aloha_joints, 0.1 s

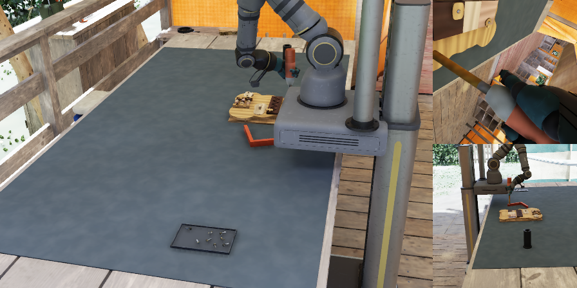R joints -4 37 -32 129 -40 68 70, 143 -213 181, -92 16 -36, -13 -99 -11, 0, tips 58 79 65, 17 26 69, 4 21 57. Torso joints 589. Base. Camera -47 1532 831, 25 -85 -46, -97 -26 -4
[-0.071, 0.651, -0.560, 2.259, -0.692, 1.190, 1.230, 0.00, 0.058, 0.079, 0.065, 0.017, 0.026, 0.069, 0.004, 0.021, 0.057, 0.589, 0.000, 0.000, 0.000]

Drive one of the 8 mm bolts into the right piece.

[-0.012, 0.749, -0.570, 2.232, -0.711, 1.089, 1.263, 0.00, 0.054, 0.080, 0.068, 0.017, 0.026, 0.062, 0.005, 0.025, 0.051, 0.589, 0.000, 0.000, 0.000]
